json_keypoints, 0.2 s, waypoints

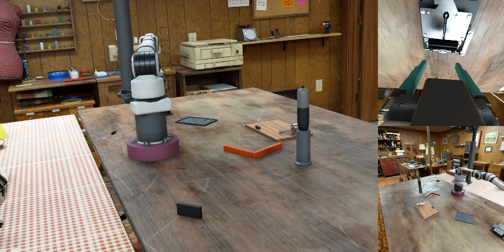R 167 628 59, 2 30 -95, -100 5 0, 76. Camera -315 -1402 450, 29 92 -25, 95 -32 -7
{"arm": {"points": [164.5, 591.7, 173.9, 214.3, 625.5, 59.6, 118.8, 630.1, 59.4]}}

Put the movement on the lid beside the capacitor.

{"arm": {"points": [163.1, 594.6, 170.6, 212.8, 629.3, 56.5, 117.3, 633.8, 56.4]}}
